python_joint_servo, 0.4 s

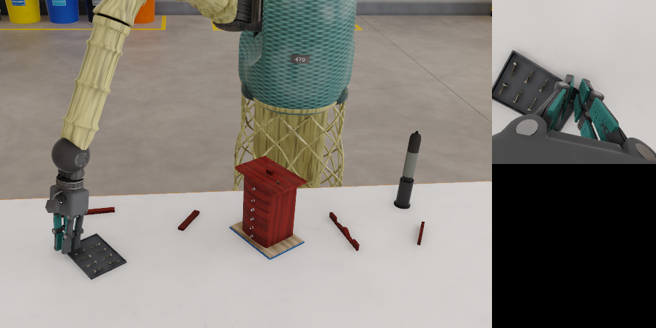R joints 119 20 -15 87 13 -17 -7, 793 -571 33, 20 -10 -98, -47 -88 -1, 13. Torso joints 668. Base. Camera 1823 -93 854, -87 -4 -49, -6 100 3
arm.servo_j([2.069, 0.345, -0.269, 1.518, 0.222, -0.302, -0.129])
arm.gripper.move(0.013)
torso.move(0.668)
base.move(0.000, 0.000, 0.000)

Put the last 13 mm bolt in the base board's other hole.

arm.servo_j([2.068, 0.345, -0.268, 1.521, 0.222, -0.297, -0.130])
